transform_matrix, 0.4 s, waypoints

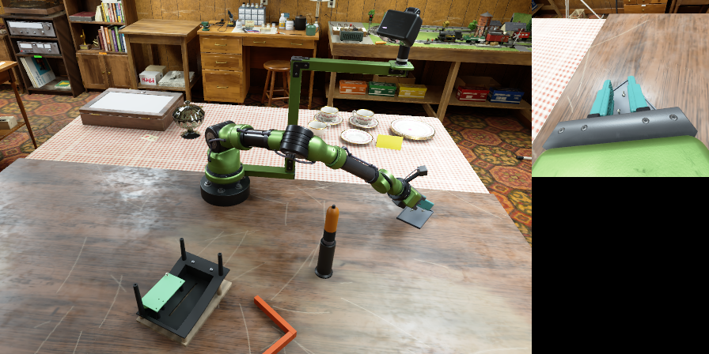R 26 657 800, -35 77 -54, 91 41 -1, 28. Camera 1036 231 1515, -83 -7 -55, -10 99 2
matrix: -0.215 0.913 -0.347 0.026 0.493 0.408 0.769 0.657 0.843 -0.006 -0.538 0.800; gripper: 0.028

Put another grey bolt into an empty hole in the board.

matrix: -0.217 0.912 -0.347 0.026 0.492 0.409 0.768 0.657 0.843 -0.004 -0.538 0.796
